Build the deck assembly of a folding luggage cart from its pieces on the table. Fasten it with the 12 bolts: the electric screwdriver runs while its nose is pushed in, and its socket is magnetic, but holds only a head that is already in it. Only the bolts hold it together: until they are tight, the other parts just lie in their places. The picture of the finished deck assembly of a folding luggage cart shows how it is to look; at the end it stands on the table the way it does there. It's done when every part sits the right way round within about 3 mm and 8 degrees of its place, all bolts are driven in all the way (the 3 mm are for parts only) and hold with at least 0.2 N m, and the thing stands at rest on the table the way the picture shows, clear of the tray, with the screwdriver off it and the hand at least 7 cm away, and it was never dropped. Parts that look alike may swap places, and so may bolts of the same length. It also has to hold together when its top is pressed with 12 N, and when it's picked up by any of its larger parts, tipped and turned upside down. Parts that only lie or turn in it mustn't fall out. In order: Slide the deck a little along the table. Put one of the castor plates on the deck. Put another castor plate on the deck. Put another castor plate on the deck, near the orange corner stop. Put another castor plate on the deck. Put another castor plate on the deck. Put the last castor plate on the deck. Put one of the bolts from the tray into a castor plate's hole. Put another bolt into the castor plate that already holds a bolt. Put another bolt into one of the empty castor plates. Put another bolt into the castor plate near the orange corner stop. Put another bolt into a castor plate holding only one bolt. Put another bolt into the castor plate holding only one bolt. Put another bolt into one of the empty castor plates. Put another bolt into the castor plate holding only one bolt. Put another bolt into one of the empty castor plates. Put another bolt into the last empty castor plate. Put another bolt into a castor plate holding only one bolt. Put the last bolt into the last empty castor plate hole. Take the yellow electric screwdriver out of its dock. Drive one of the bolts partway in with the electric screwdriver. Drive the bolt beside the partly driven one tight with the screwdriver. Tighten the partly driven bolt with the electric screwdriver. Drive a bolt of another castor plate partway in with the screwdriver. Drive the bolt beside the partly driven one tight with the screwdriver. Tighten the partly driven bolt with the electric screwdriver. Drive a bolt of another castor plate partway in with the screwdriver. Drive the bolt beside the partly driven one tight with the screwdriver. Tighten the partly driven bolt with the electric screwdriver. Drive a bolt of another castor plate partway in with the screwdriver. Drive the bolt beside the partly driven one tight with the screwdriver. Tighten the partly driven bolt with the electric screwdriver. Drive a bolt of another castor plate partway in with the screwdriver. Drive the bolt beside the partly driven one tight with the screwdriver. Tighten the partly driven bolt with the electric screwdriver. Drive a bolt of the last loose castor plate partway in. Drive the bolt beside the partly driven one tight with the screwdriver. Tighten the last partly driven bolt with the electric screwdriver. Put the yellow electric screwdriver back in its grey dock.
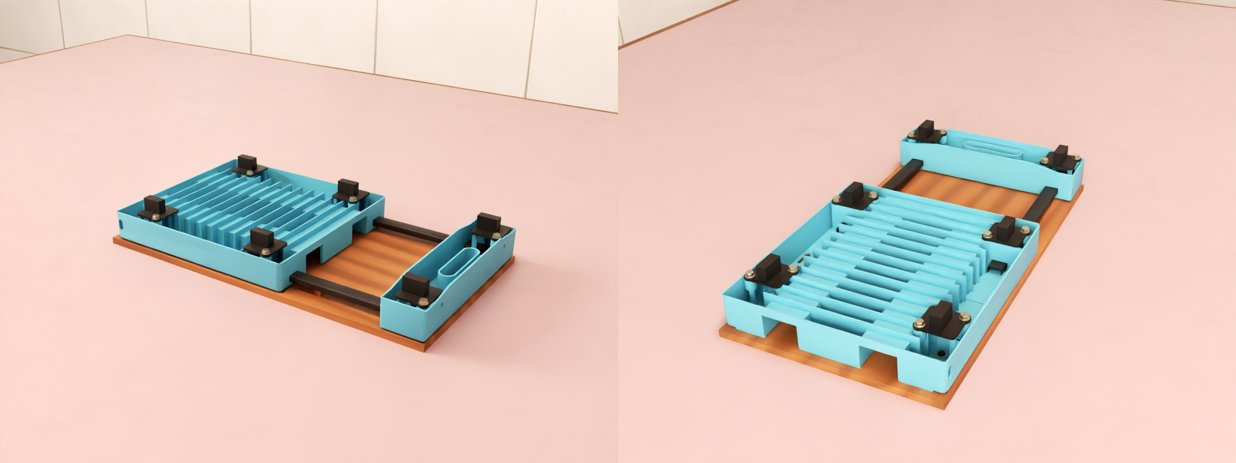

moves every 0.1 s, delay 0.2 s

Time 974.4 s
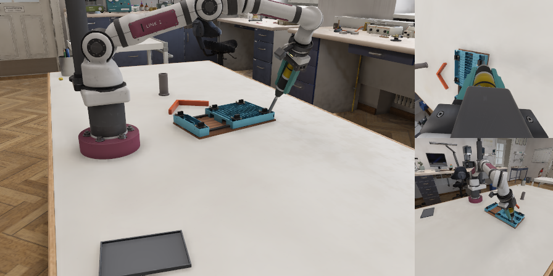C521 R560569539483588545551547428034

R497486505497500497500
R494484508493500495500
R490485512489500493500
R486488516486500491500
R484491519485500490500
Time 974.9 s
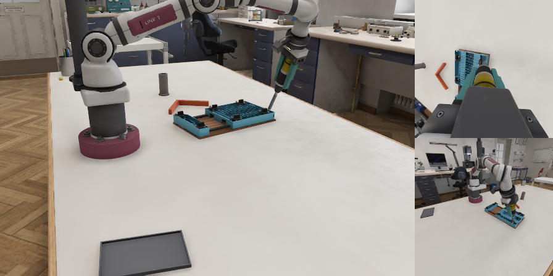C521 R559565541487591539553540425034

R505502495504500503500
hold
hold
hold
hold
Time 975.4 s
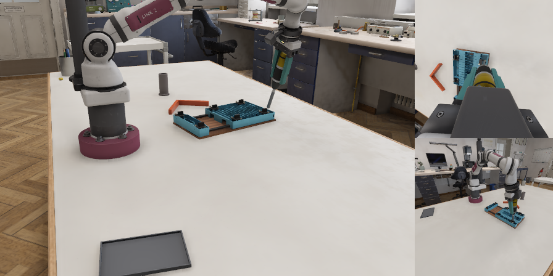C521 R557563543490594533554533422034

R500498499
hold
R498496501
R496494504498500498500
R490494511492500494500
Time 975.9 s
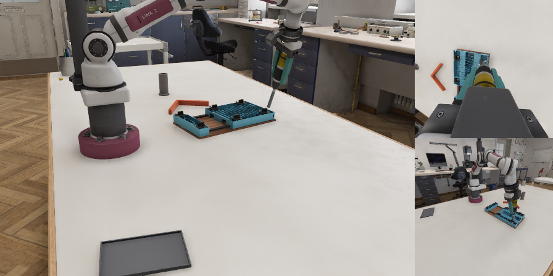C521 R557563543491594533554532422034

R485495517487500492500
R483495520485499491500
R484496519486499491500
R487496515489500493500
R491497510494500496500
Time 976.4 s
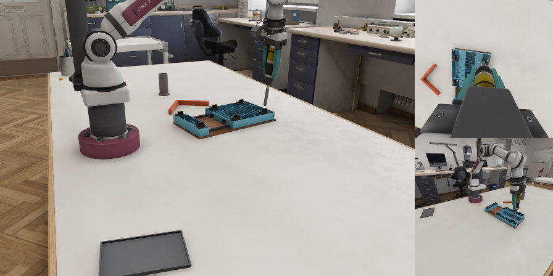C521 R551561550503599515557511418033

R495498505497500498500
hold
hold
hold
hold
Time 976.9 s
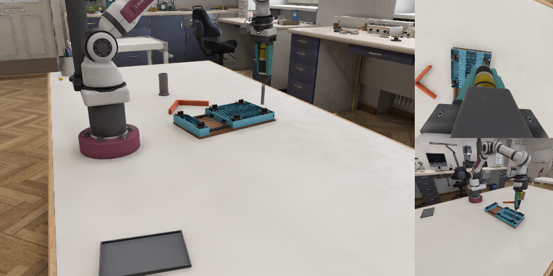C521 R547560554509599506557500418034

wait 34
R499499500
R497501499
R495503497
R494505496
R494505496
R496504498
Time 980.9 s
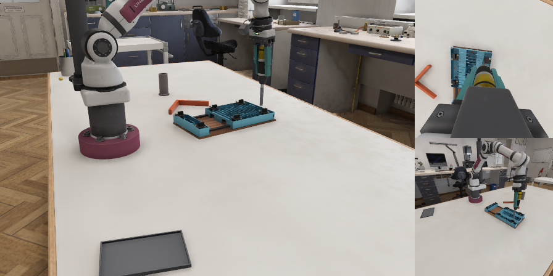C521 R546561553509599506557500418034

R498504499
R500506499
R500507499
R500505500
R500504500
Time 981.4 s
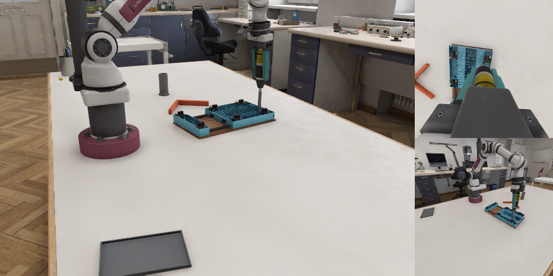C521 R545565552509599506557500418034

R500505501
hold
R501504500
hold
R500504499
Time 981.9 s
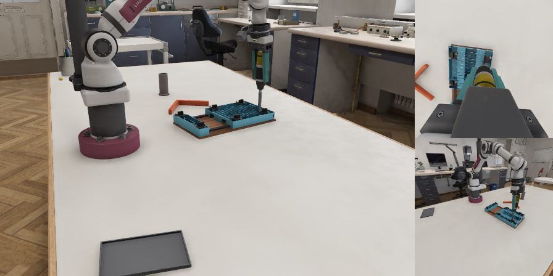C521 R545565553509599506557500418034

R499505499
hold
hold
R499503500499500501500
R499504500
